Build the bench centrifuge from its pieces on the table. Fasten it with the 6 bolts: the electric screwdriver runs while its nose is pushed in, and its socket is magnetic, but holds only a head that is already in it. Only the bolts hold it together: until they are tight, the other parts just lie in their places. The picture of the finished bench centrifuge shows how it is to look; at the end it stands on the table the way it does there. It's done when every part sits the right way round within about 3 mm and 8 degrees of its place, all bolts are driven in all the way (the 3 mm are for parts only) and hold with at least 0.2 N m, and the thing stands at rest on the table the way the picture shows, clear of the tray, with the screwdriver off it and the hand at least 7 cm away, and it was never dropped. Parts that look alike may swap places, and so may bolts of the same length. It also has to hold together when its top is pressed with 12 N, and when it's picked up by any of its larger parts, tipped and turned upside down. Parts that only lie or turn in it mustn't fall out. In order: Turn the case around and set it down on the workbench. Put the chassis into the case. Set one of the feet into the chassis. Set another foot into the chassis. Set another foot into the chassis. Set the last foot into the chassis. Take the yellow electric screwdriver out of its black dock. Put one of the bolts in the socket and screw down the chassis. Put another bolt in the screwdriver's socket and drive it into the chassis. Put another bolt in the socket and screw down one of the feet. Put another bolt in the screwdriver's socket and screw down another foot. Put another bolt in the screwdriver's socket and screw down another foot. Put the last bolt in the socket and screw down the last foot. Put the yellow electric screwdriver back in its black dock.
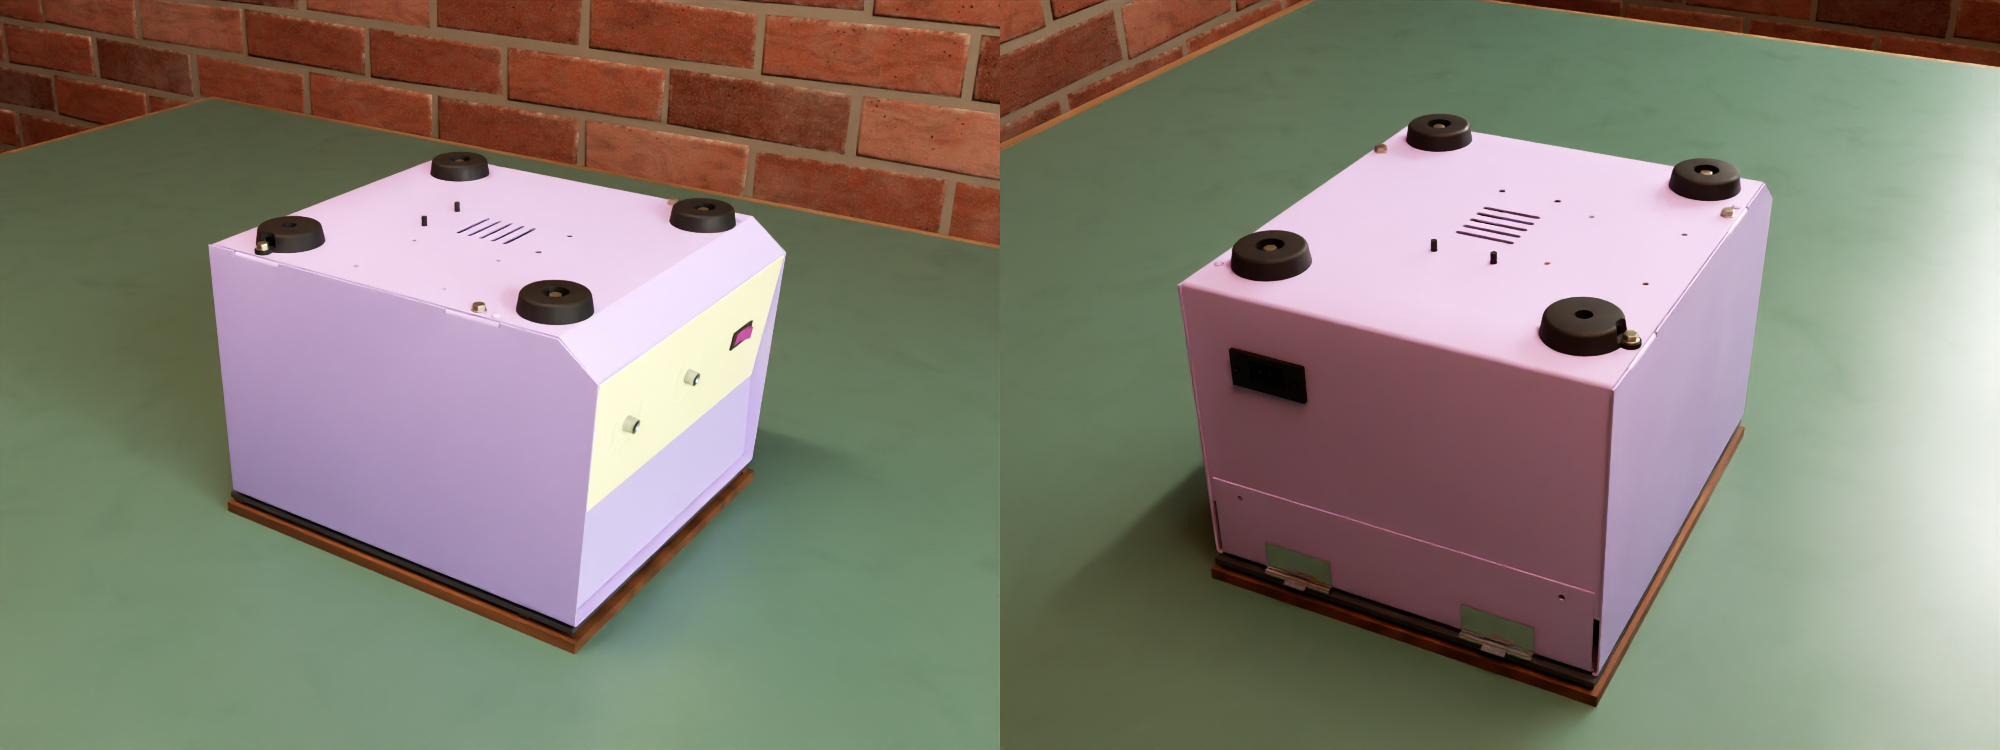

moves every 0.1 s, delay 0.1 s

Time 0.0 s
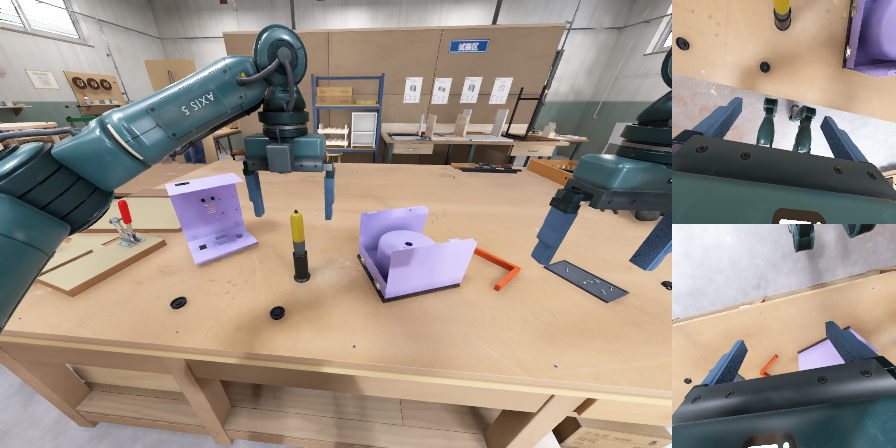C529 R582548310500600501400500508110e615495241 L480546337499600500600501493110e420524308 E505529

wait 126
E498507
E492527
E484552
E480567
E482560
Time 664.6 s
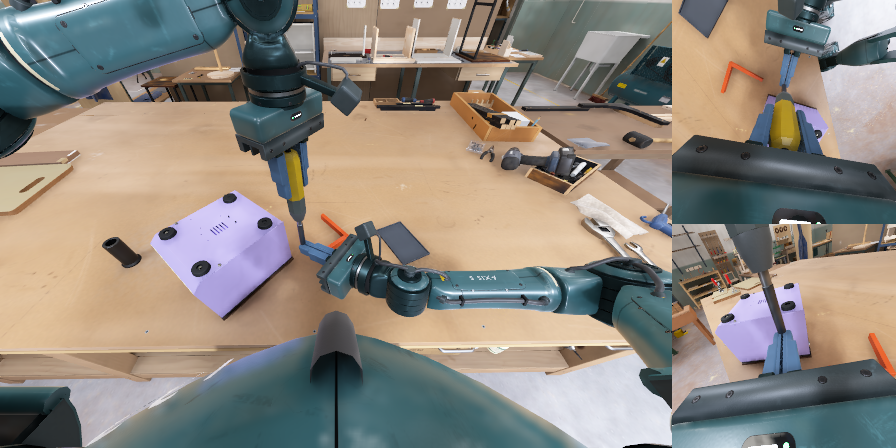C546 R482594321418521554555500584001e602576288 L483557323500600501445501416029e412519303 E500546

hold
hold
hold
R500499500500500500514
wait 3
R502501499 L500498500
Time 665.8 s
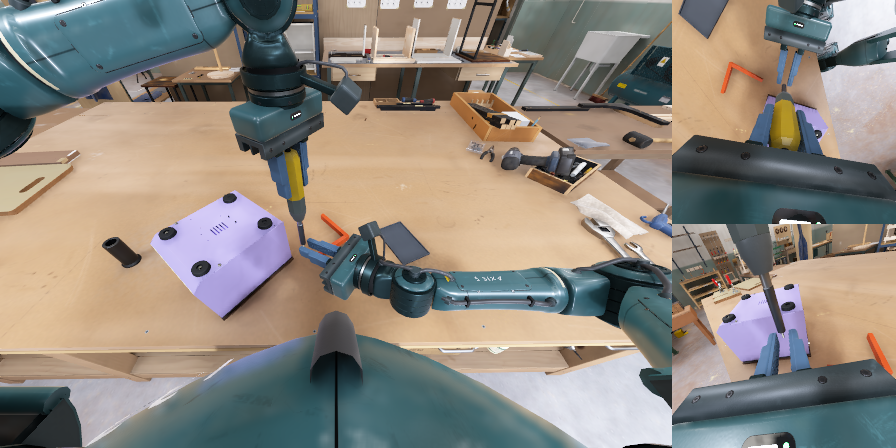C546 R484593321418520554555500584015e604575286 L483557323500600501445501416029e412518302 E500546

R534473517504497505500 L482493516500500500500e489490491
R535471519503497504500 L474498523
R535471520502497502500 L470498526
R535471521501498500500 L470498525e487503494
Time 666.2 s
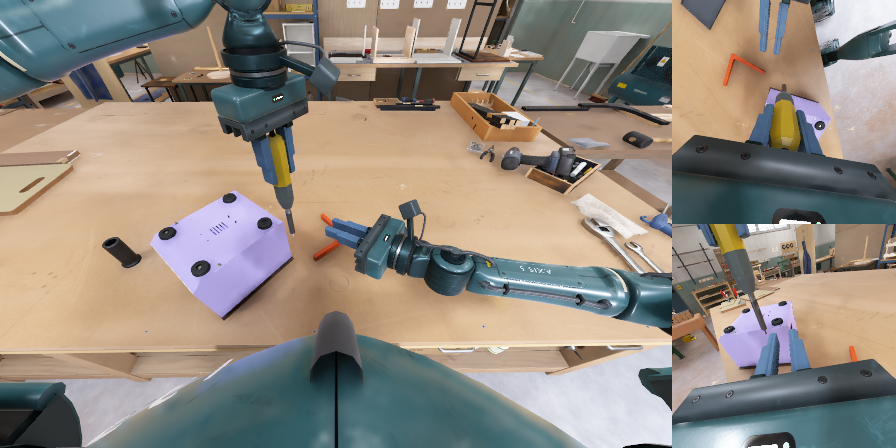C546 R498583327415512551552500586015e617568277 L476554329500600501445501416029e408515299 E500546

R535472521500499499500 L471499524
R535473520498500497500 L474500522
R533475518497501496500 L480502517
R532476518497503496500 L484502513
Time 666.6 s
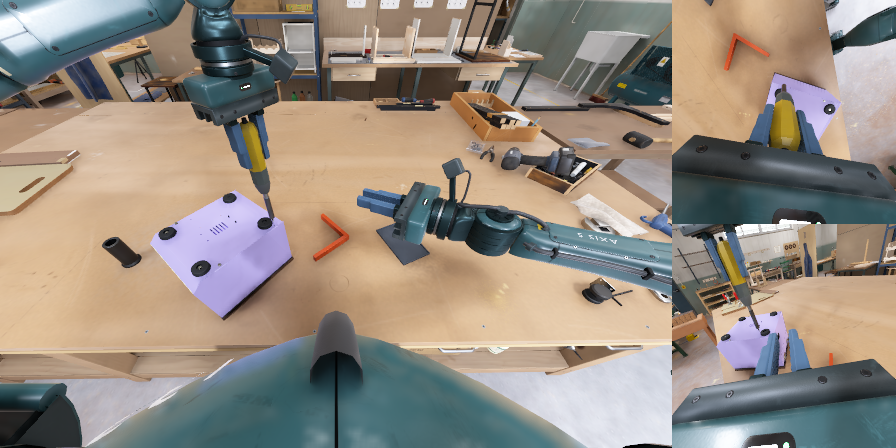C546 R513571336414514549550499587015e625552272 L464554339500600500445500416029e403517297 E500546

R527480515496504497500 L488502510
R521483513497504497500 L490502507
R511490507 L494502504
R504496502
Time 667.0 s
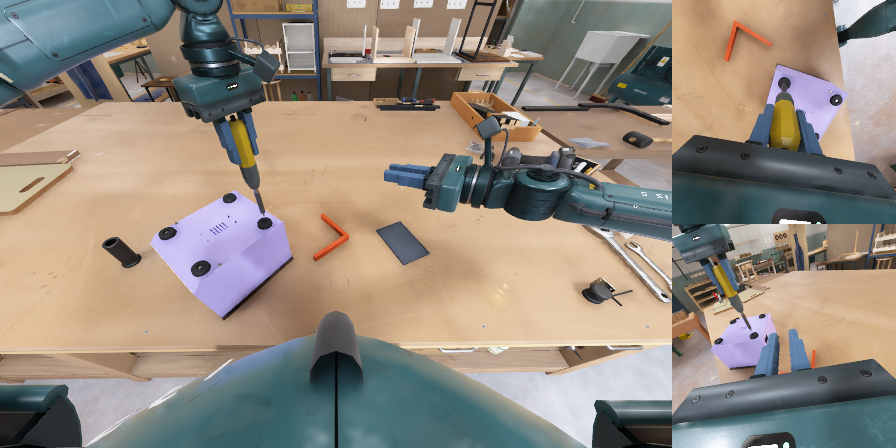C546 R524562342417520553554501584015e628536268 L458555343500600500445500416029e401519297 E500546

L501499500
R500500500500501500500
R500500500
hold
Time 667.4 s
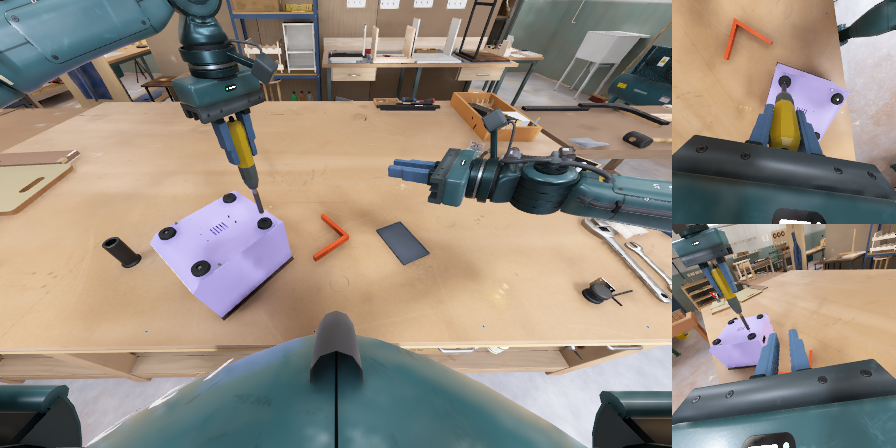C546 R526561343418521553555501584015e628535267 L457556344500600501445500416029e401519297 E500546

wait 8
L500500500
L501502500
L501504500
L500505499
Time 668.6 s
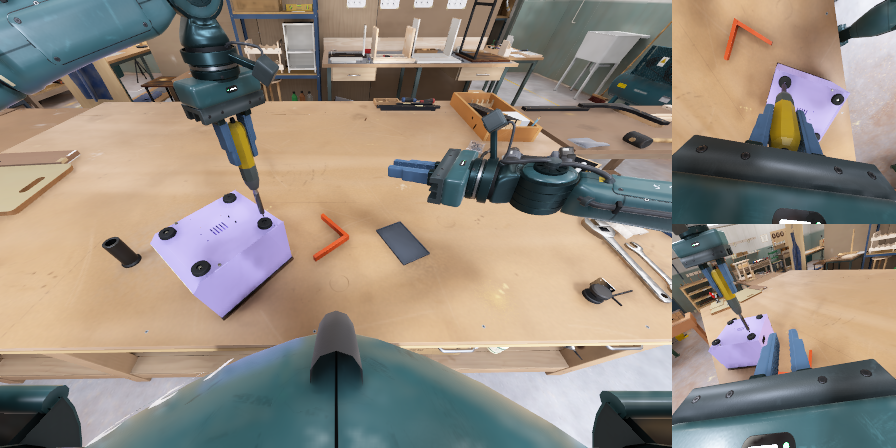C546 R526561343418521554555501584015e628535267 L458556344500600501445500416029e401519297 E500546

L499505499
L499504500
L499504500
L499504500
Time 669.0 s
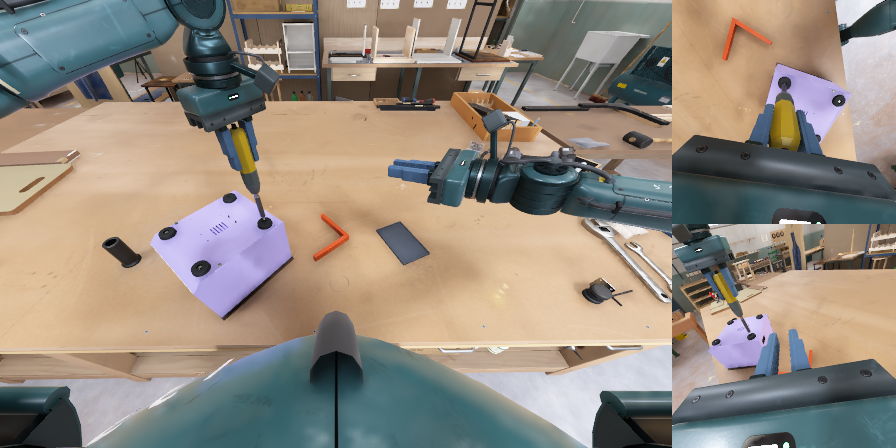C546 R526561343418521554555501584015e628535267 L458559344500600501445500416029e400521297 E500546

L499504499
L500503499
L501502499
L500501500
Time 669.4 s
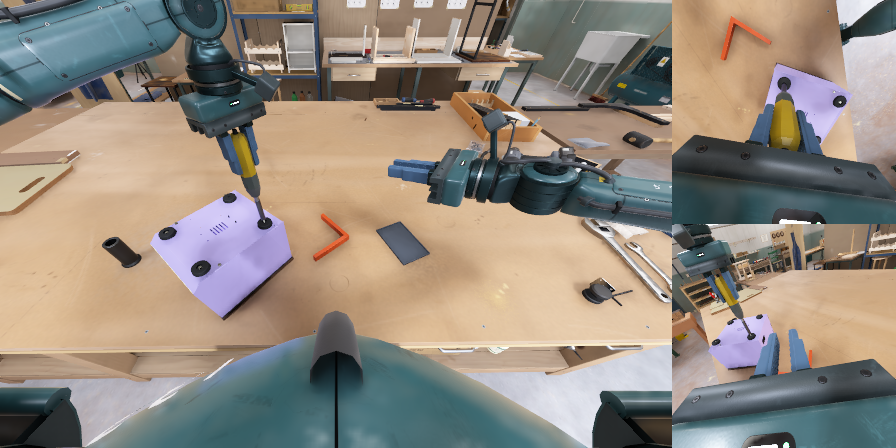C546 R526561343418521554555501584015e628535267 L457561343500600501445500416029e400522297 E500546

L500501500e500497499
L500501500
hold
L500501501
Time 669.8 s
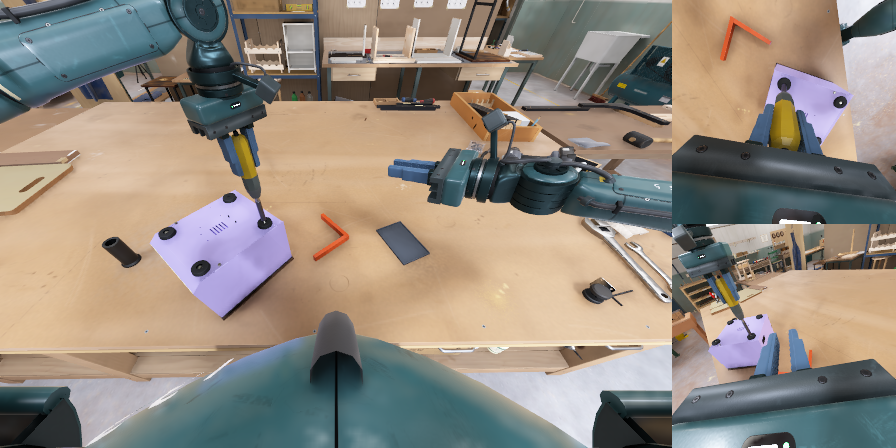C546 R526561343418521554555501584015e628534267 L457561343500600501445500416029e400521296 E500546

L500502501
L501503501
L501502500
hold
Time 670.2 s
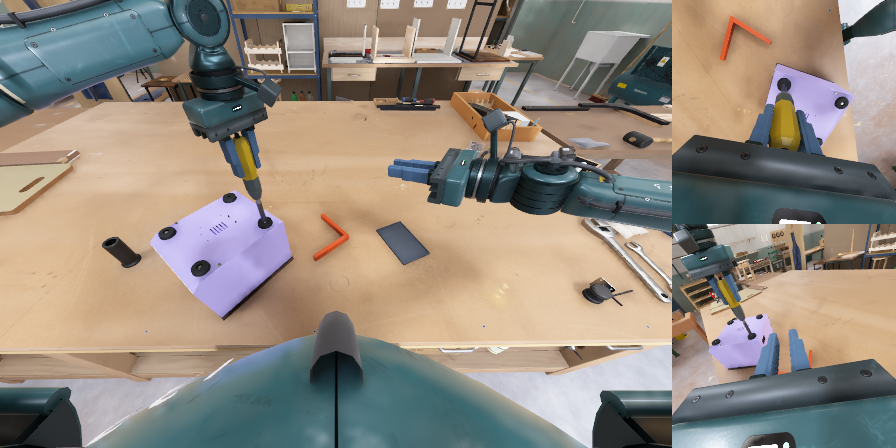C546 R526561343418521554555501584015e628534267 L458562344500600501445500416029e400522297 E500546

L500499500
hold
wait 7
L499500500
L498499499
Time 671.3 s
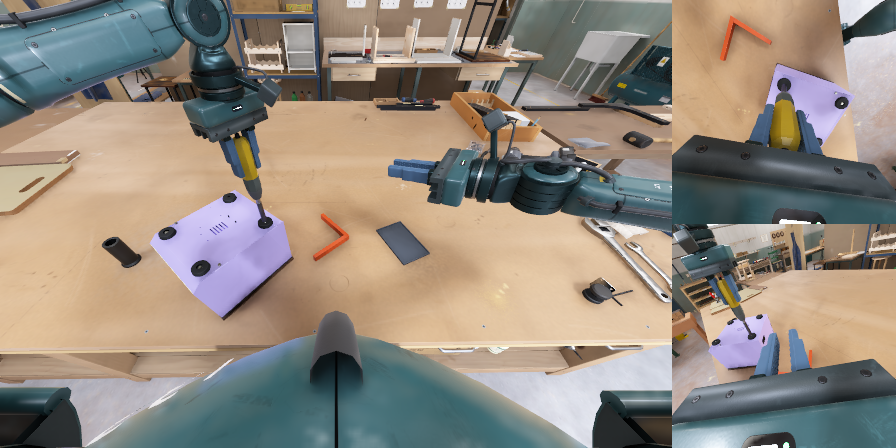C546 R525561343418521554555501584015e628534267 L458562344500600501445500416029e400522297 E500546

L499499498
L501499498
L502500499
L503500500
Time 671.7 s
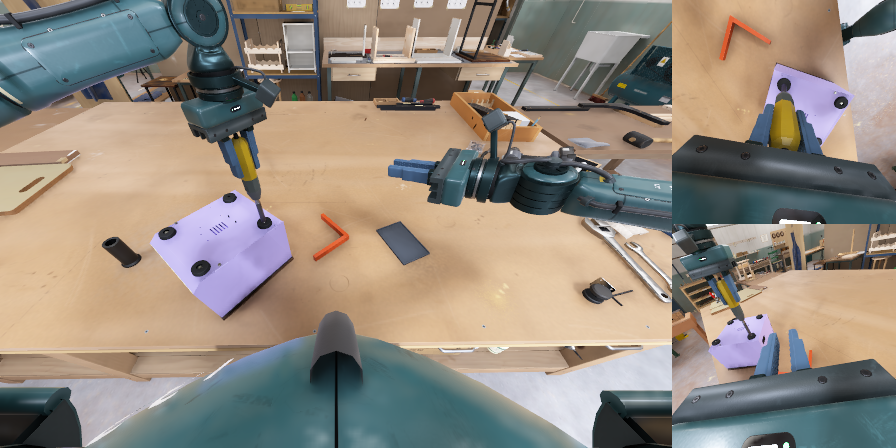C546 R526561343418521554555501584015e628534267 L457562343500600501445501416029e399522296 E500546

L501500501
L499499502
L498499501
L498499500
